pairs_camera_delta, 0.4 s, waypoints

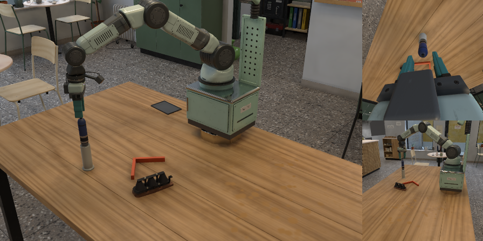R -383 -35 1485, -2 90 44, -12 -44 89, 50. Camera 883, -1 -89 -45

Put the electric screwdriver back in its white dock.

position x=+1 y=-5 z=-2 rotation rx=+0.0 ry=+0.0 rz=-0.1
